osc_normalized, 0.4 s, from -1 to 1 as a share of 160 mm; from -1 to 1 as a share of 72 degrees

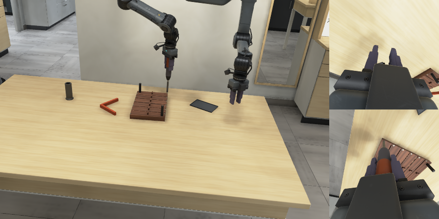R 275 -122 204, 0 0 -100, 59 81 0, 34. L 441 321 160, 0 0 -100, 71 -71 0, 30. Base. Camera 1960 490 893, -82 -30 -48, -38 93 6

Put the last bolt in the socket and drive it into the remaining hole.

[-0.002, 0.006, 0.019, 0.000, 0.000, 0.000, 1.00, 0.000, 0.000, 0.000, 0.000, 0.000, 0.000, 0.36, 0.000, 0.000, 0.000]
